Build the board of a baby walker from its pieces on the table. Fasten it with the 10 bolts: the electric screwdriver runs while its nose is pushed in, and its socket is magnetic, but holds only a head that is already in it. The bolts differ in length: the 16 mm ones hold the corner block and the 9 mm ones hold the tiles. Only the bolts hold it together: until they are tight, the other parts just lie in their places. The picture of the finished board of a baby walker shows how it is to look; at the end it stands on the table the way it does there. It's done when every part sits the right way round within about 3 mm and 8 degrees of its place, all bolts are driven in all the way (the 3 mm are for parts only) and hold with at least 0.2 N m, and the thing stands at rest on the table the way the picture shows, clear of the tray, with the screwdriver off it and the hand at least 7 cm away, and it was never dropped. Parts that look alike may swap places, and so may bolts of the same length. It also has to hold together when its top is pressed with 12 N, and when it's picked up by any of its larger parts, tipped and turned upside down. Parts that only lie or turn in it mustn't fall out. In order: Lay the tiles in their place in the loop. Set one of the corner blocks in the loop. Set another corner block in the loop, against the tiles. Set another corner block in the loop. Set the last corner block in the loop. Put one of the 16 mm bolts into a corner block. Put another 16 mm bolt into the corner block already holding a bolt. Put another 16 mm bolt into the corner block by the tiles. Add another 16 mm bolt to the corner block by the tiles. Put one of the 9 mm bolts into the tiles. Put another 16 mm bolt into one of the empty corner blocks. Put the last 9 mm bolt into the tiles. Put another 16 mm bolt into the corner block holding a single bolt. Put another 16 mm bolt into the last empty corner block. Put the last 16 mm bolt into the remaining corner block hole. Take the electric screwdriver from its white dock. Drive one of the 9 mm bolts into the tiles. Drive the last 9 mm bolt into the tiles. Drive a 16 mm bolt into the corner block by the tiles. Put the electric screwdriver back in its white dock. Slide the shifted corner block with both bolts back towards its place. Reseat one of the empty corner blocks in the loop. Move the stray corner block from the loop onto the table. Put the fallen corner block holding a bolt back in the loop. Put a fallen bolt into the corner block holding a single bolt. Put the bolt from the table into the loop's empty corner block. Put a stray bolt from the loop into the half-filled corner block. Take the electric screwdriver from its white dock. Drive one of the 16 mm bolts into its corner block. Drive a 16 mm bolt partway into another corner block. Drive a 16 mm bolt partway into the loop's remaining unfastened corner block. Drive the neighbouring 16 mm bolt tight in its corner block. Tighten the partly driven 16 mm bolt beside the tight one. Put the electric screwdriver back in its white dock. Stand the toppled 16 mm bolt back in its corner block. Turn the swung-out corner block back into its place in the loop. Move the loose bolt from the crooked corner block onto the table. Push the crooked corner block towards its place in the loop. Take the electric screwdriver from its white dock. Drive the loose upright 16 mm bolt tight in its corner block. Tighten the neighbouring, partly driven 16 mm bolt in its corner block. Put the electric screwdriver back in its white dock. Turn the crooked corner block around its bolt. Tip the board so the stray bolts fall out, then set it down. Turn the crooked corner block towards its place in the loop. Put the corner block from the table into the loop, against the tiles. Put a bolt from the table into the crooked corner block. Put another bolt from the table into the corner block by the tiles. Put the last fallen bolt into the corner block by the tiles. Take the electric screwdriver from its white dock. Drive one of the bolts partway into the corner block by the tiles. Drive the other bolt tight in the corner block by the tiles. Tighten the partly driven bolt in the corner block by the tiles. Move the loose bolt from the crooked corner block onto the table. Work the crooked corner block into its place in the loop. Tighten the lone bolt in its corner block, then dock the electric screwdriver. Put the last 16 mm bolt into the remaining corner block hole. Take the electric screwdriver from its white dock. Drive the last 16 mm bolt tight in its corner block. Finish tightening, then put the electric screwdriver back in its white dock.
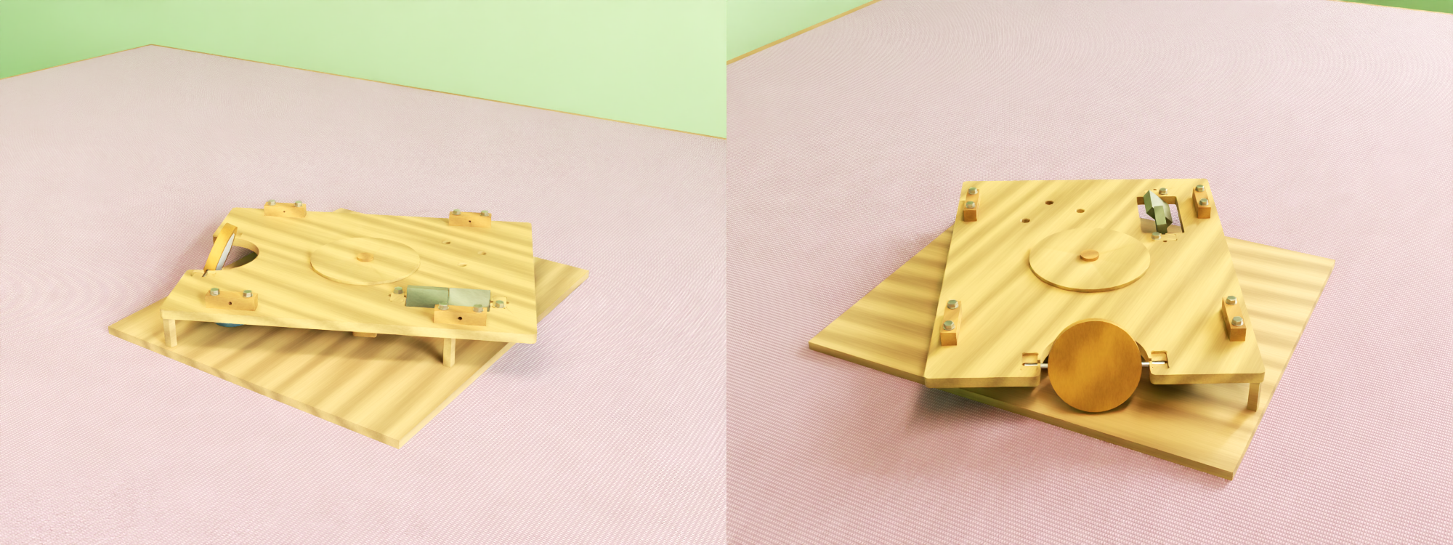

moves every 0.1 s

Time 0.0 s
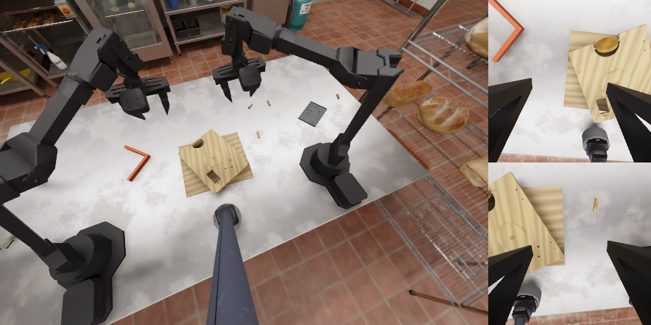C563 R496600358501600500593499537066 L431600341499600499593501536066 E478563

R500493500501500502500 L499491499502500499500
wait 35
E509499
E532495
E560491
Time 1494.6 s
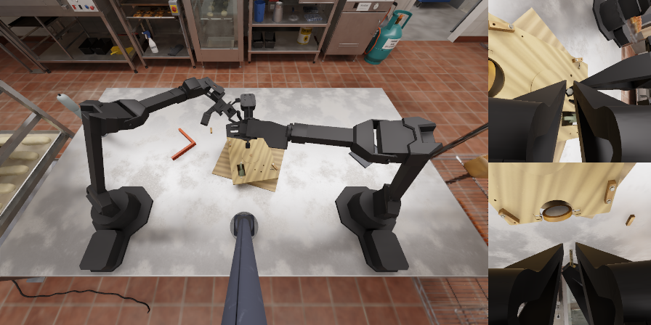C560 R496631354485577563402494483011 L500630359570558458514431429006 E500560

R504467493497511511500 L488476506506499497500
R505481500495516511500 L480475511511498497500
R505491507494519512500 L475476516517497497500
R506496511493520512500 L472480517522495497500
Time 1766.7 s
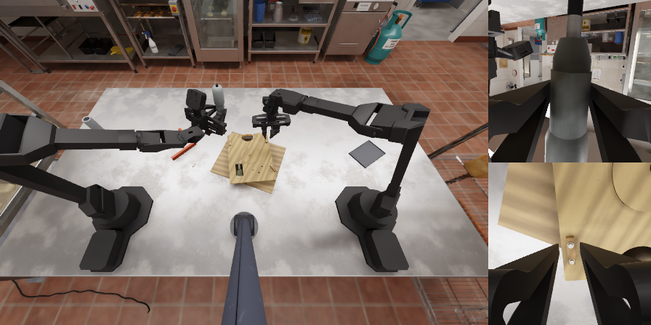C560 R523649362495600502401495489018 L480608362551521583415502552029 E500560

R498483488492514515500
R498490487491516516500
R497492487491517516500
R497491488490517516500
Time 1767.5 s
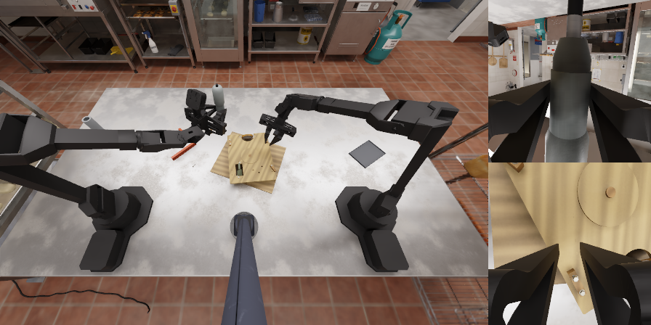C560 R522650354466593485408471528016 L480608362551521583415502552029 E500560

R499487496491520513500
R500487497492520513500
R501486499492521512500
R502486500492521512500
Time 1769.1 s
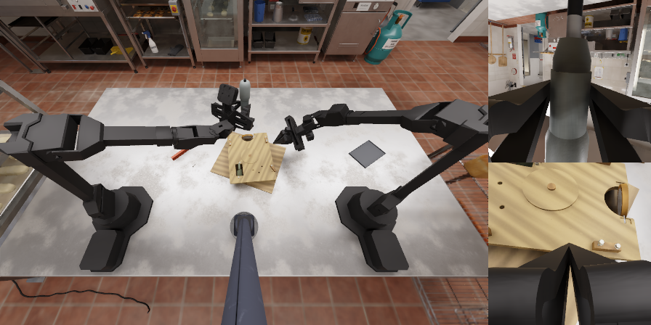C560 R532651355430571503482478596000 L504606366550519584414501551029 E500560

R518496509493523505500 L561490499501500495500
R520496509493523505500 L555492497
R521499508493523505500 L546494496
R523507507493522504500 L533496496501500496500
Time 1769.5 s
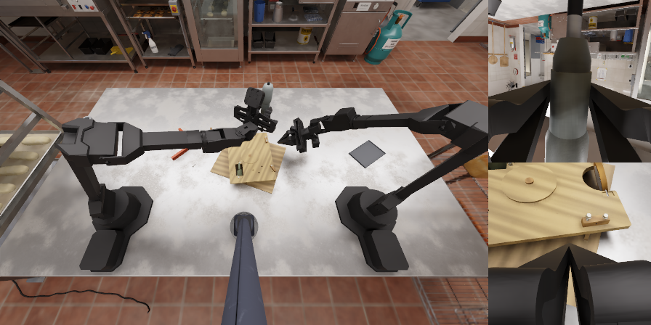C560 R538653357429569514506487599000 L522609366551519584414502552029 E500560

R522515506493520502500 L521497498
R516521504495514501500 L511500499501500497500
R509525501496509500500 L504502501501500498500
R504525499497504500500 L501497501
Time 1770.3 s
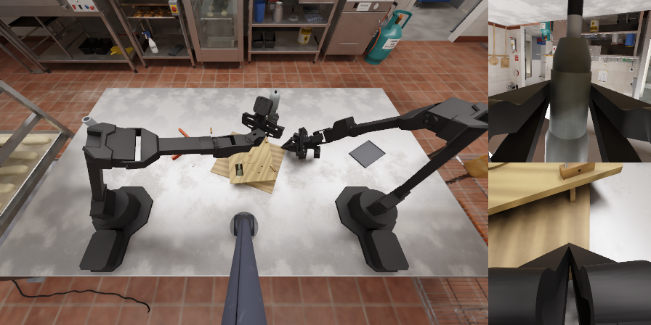C560 R544666358432570521524495597000 L527615365551520584414503552029 E500560

R501505498499500500500
R501503498
R502505497499500499500
R503506497
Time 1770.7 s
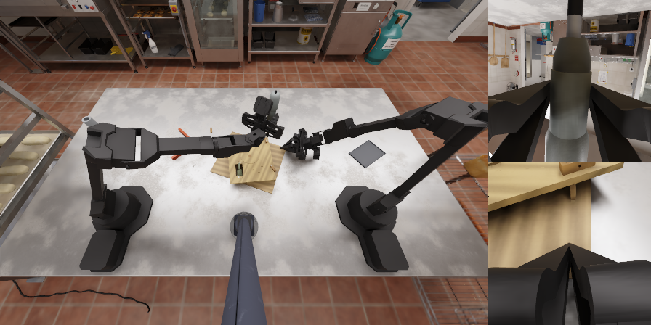C560 R544666357431570521524495597000 L527615365551520584414503552029 E500560

R504507496499500498500
hold
hold
hold
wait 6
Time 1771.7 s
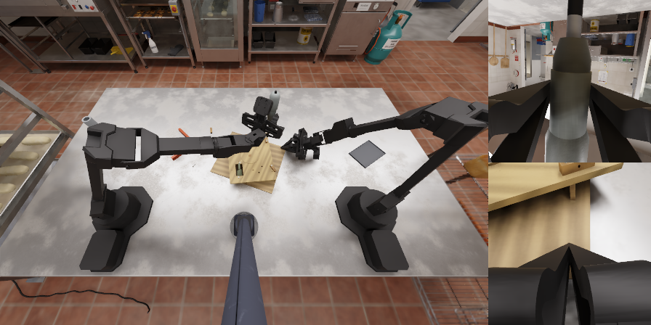C560 R544666357431569521524495597000 L527616365551520584414503552029 E500560

hold
hold
hold
hold
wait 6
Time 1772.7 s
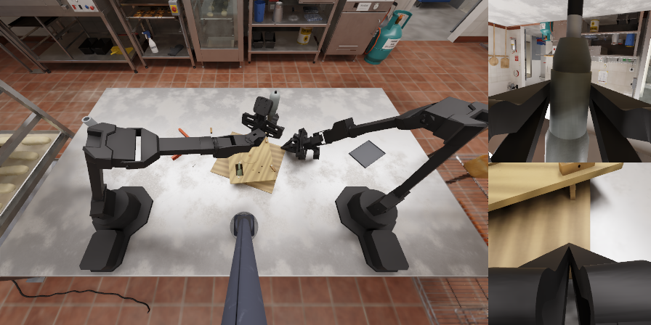C560 R544666357431569521524495597000 L527616365551520584414503552029 E500560

hold
hold
hold
hold
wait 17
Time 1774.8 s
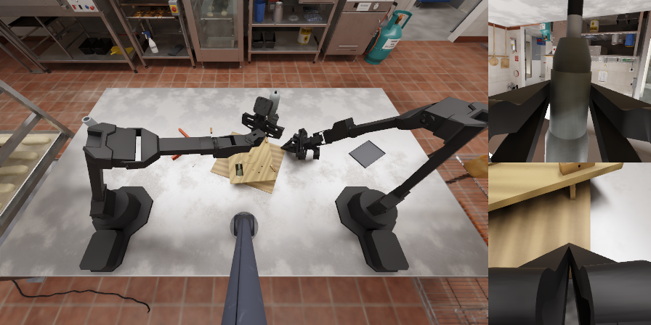C560 R544666357431569521524495597000 L527616365551520584414503552029 E500560

hold
hold
hold
hold
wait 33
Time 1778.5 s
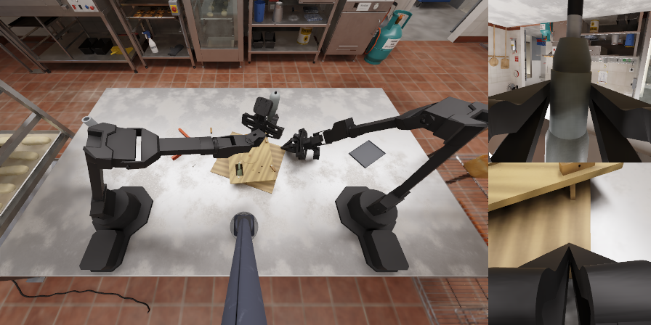C560 R544666357431569521524495597000 L527616365551521583414503552029 E500560

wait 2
L499482501502501497500
L497475502501504495500
L496470503501507493500
L495466504501508493500
L495463504502506493500
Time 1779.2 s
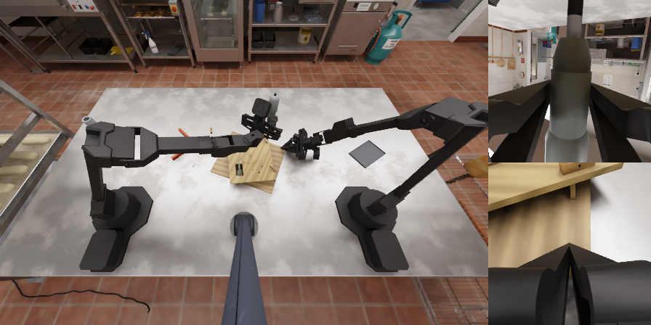C560 R544666357431569521524495597000 L528618365556522580417505556029 E500560

L497474502502504495500
L499485500501502497500
L500487499
L500486500502501498500
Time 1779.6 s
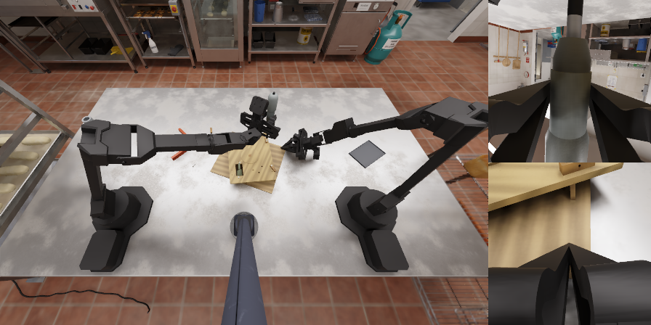C560 R544666357431569521524495597000 L527619366558522578419506558029 E500560

L500487500
L500488500
L499488501
L499489501
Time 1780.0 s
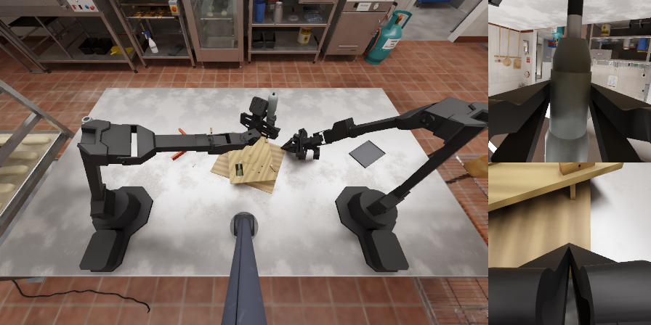C560 R544666357431569521525495597000 L527619366559522578419506559029 E500560

hold
hold
hold
hold
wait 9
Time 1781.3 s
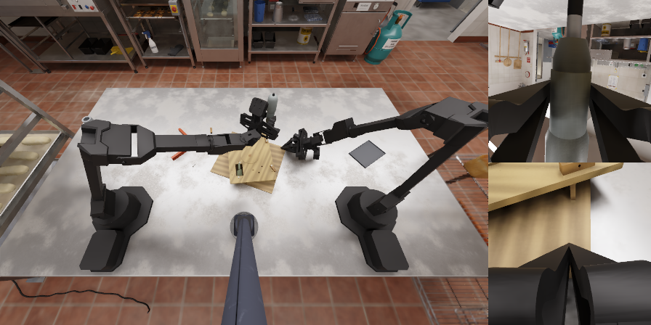C560 R544666357431569521525495597000 L527620366559522578419506559029 E500560

hold
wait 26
L500481501502500497500
L500467500503500495500
L501452499504500493500
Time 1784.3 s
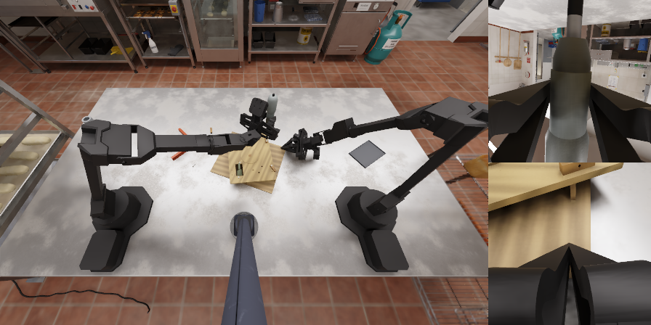C560 R544666357431570521525495597000 L527620366559522578419506559029 E500560

L502443498505500493500
L502437497506501493500
L501439496506501493500
L500450495506501494500
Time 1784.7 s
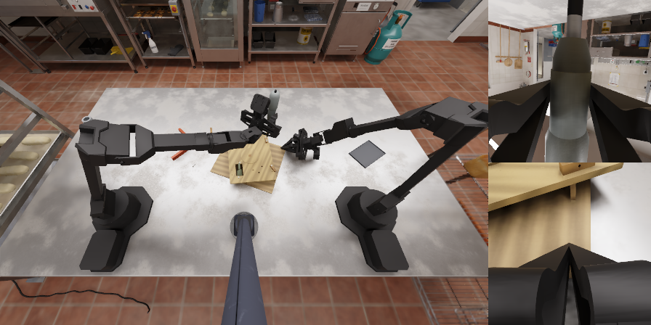C560 R544666357431570521525495597000 L528615365559521578420503560029 E500560

L501473496504500496500
L502491497502500498500
L502495498
hold
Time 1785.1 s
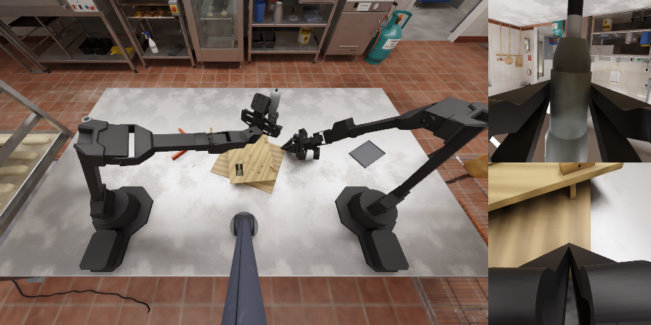C560 R544666357431570521525495597000 L528614365559520578420503560029 E500560

L500493499502500499500
hold
hold
hold
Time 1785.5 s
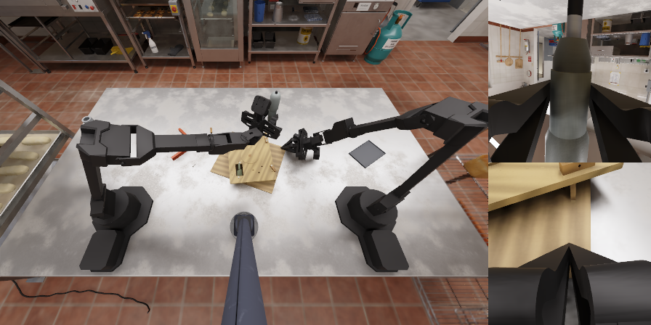C560 R544666357431570521525495597000 L528616365559520578420503560029 E500560

hold
hold
hold
hold
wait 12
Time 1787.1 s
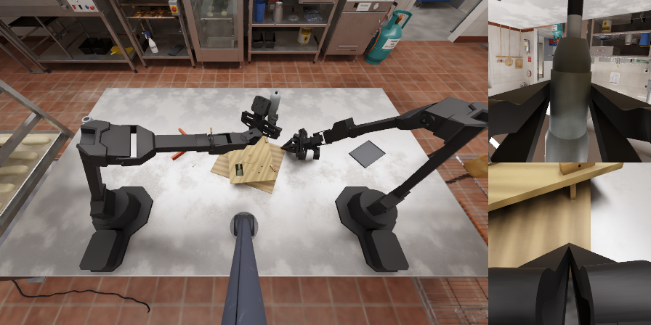C560 R544666357431570521525495597000 L528616365559521578420503560029 E500560

hold
hold
hold
hold
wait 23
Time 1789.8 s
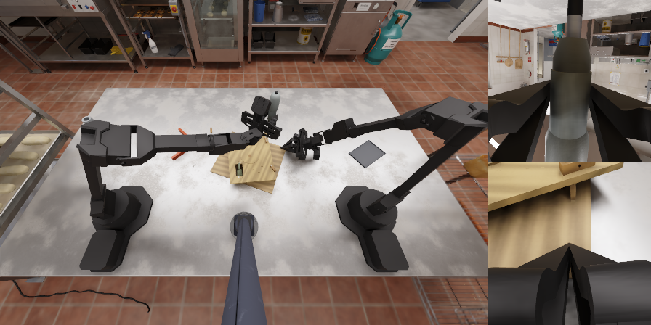C560 R544666357431570521525495597000 L528617365559521578420503560029 E500560

hold
hold
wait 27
L500482500
L499476500502503496500
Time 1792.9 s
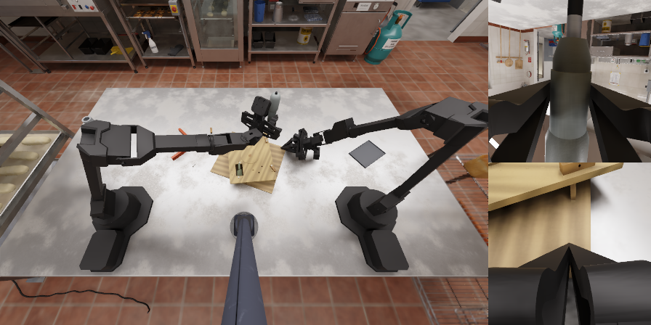C560 R544666357431570521525495597000 L528617365559521578420503560029 E500560

L497470500502506494500
L496469501501507494500
L495466502501506494500
L496472503502504496500
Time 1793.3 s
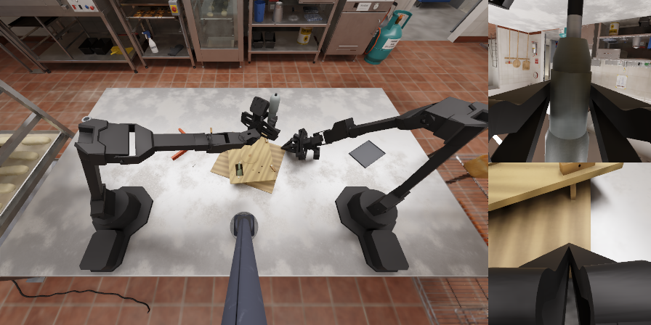C560 R544666357431570521525495597000 L528618365563522574424504564029 E500560

L499483502502502497500
L500486501502501498500
L500486500
L500488500
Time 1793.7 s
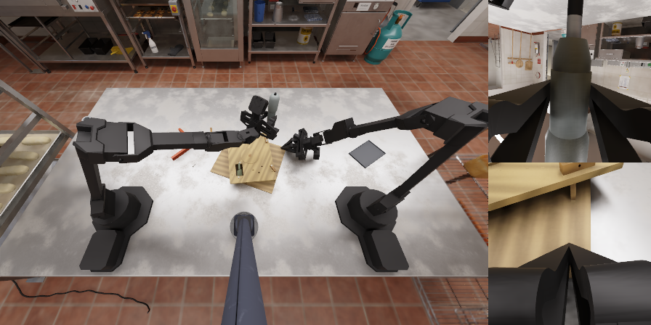C560 R544666357431570521525495597000 L528619365565522573424504565029 E500560

L500489500
hold
L500488501
hold
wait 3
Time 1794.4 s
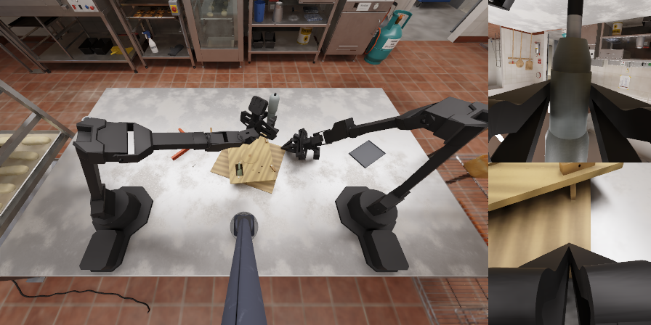C560 R544666357431570521525495597000 L528619365565522573425504566029 E500560

hold
hold
hold
hold
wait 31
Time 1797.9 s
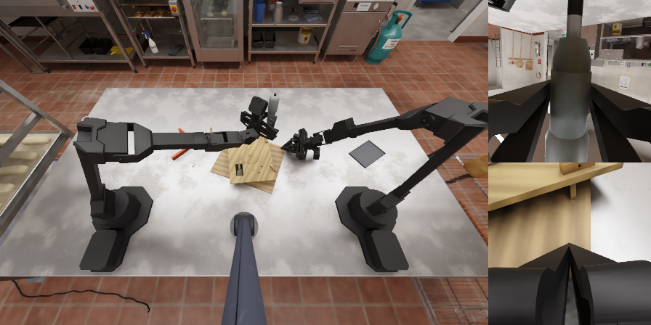C560 R544666357431570521525495597000 L528619365565522573425504566029 E500560

L500487500
L500488499
L500489498
L500490498
L501490499
L501491499
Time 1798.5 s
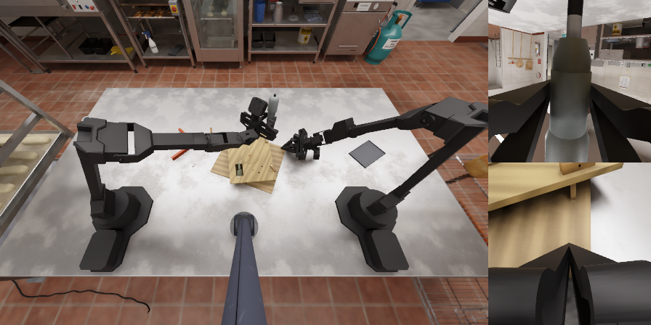C560 R544666357431570521525495597000 L528620365565522573425504566029 E500560

L501492500
hold
hold
hold
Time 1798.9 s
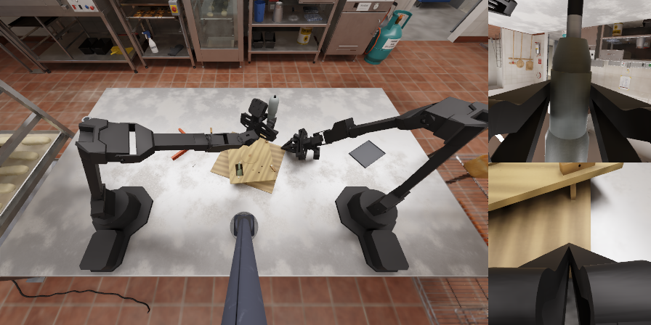C560 R544666357431570521525495597000 L528621365565522573425504566029 E500560

hold
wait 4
L500487500
hold
hold
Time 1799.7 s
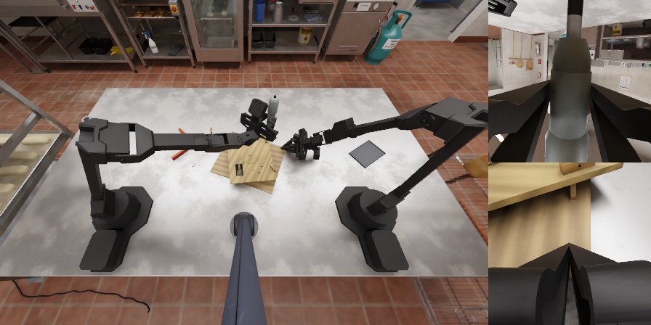C560 R544666357431570521525495597000 L528621365565522573425504566029 E500560

hold
hold
L499487501
L498488502
hold
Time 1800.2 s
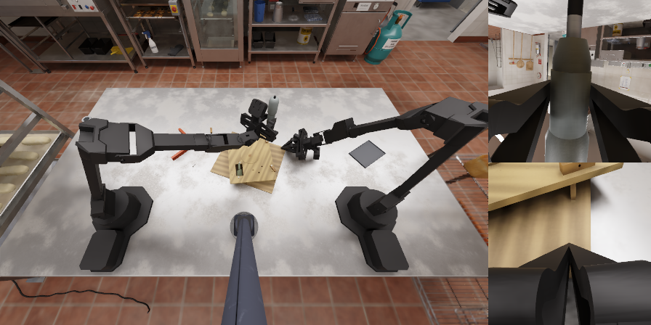C560 R544666357431570521525495597000 L528622365565522573425504566029 E500560

L498487503
L498487503
L499487503
L499488502
L499488502
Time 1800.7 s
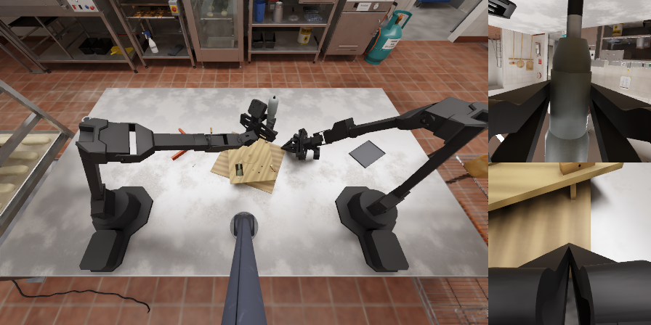C560 R544666357431570521525495597000 L528622365565522573425504566029 E500560

hold
L499489502
L499489502
L500490502
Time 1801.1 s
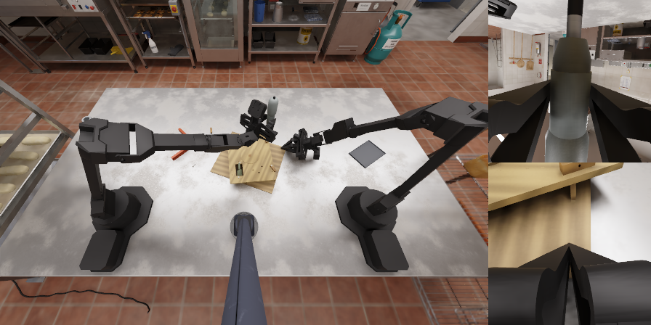C560 R544666357431570521525495597000 L528622365565522573425504566029 E500560

hold
hold
hold
hold
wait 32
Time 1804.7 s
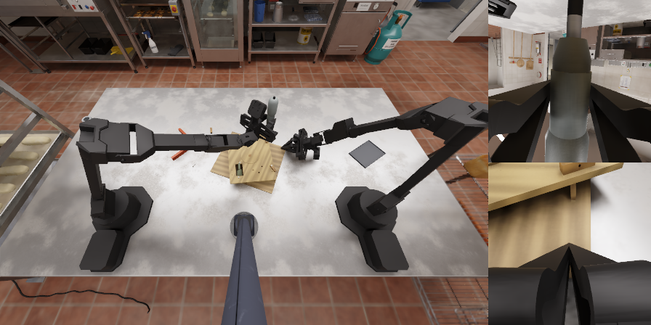C560 R544666357431570521525495597000 L528622365565522573425504566029 E500560

hold
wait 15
L500489502
L499476501502500496500
L499458500503500494500
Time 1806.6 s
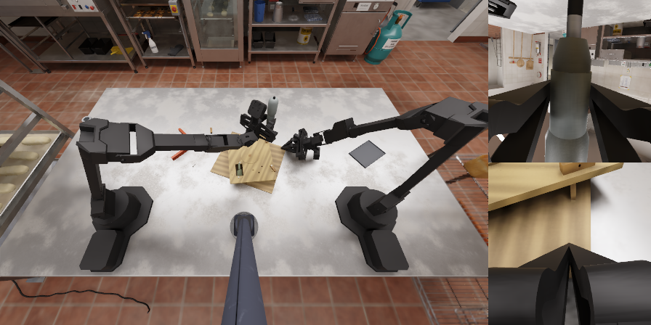C560 R544666357431570521525495597000 L528622365565522573425504566029 E500560

L500457501503497494500
L501464502502494495500
L502467502502492495500
L502473500501492495500
